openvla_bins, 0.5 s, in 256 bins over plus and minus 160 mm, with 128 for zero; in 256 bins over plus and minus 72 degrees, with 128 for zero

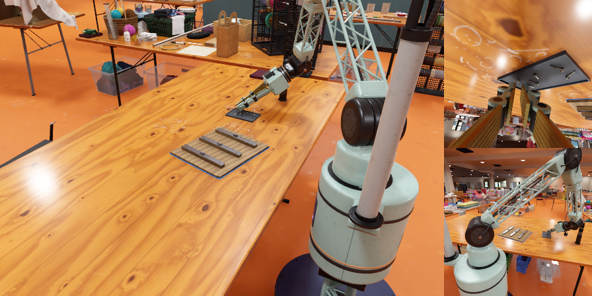R 95 -210 1740, -81 56 17, 16 50 -85, 12. Base. Camera 728, 1 -87 -50

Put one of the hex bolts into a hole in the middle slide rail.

124 132 131 128 128 128 18 128 128 128
